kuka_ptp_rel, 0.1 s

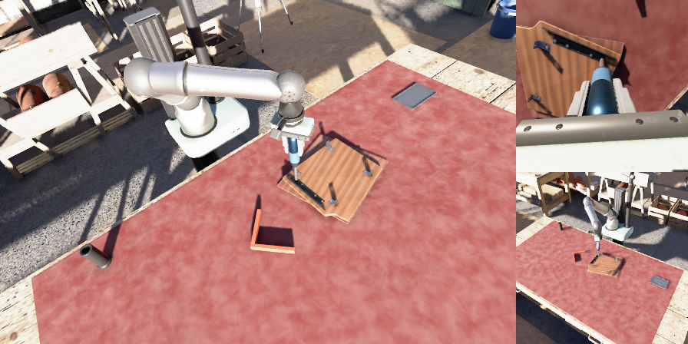R joints 37 48 80 97 -48 78 112, 533 126 172, 0 0 -100, -87 -50 0, 32. Torso joints 403. Base. Camera 1001 -228 808, -57 27 -77, 57 81 -15

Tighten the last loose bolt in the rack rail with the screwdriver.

GRIP(1.0)
